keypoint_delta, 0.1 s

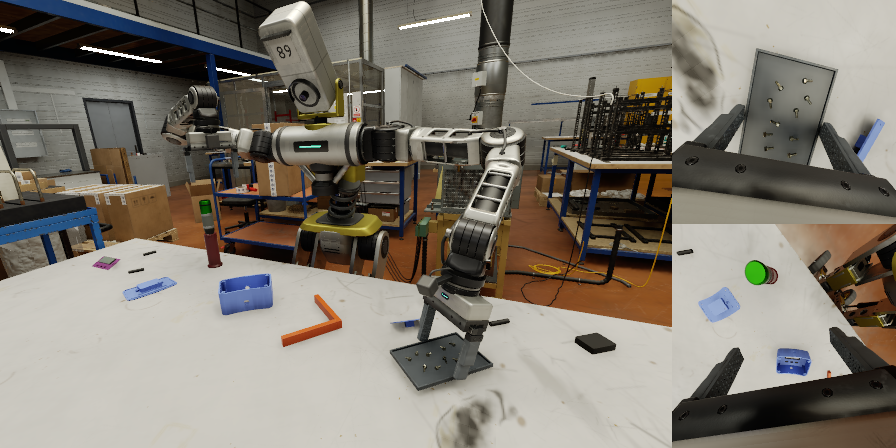R -354 102 906, 0 100 0, 83 0 56, 110. L 169 380 471, -23 97 -7, -32 0 95, 96. Base. Camera 406, -1 28 96, 100 5 0

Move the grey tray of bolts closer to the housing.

R500500501 L501499501502501489496500508
